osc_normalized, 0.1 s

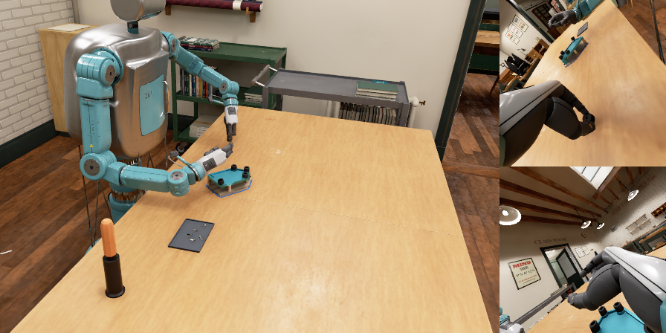R 451 -99 155, 0 100 0, 91 0 42, 25, tips 15 19 124, 15 74 125, 6 43 74. L 365 269 30, 0 0 -100, -50 87 0, 8, tips 16 -29 124, 16 -60 126, 7 -45 63. Base. Camera 869 -1420 783, -21 87 -45, 97 26 4

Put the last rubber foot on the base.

[0.000, 0.000, 0.000, 0.000, 0.000, 0.000, 0.49, 0.000, 0.000, 0.000, 0.000, 0.000, 0.000, 0.000, 0.000, 0.000, 0.007, -0.023, 0.052, -0.008, 0.012, 0.014, 1.00, 0.000, 0.000, 0.000, 0.000, 0.000, 0.000, 0.000, 0.000, 0.000, 0.000, 0.000, 0.000]
